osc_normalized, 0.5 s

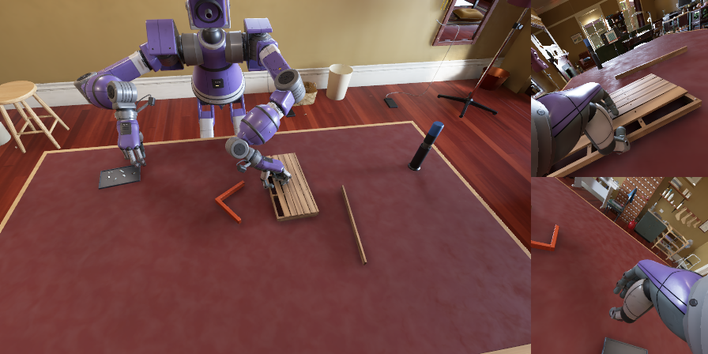R 512 -279 141, 0 0 -100, 100 0 0, 27, tips 15 26 125, 24 68 126, 7 68 126, -10 40 66. L 600 189 20, 21 19 -96, 2 -98 -19, 14, tips 17 -26 106, 17 -68 108, 6 -43 74, -10 -40 66. Base. Camera 1254 29 789, -67 12 -73, 15 99 2

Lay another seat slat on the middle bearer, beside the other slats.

[0.000, 0.000, 0.000, 0.000, 0.000, 0.000, 0.45, 0.000, 0.000, 0.000, 0.000, 0.000, 0.000, 0.000, 0.000, 0.000, 0.000, 0.000, 0.000, -0.006, 0.046, 0.013, 0.000, 0.000, 0.000, 0.70, 0.000, 0.000, 0.000, 0.000, 0.000, 0.000, 0.000, 0.000, 0.000, 0.000, 0.000, 0.000, 0.000, 0.000, 0.000]
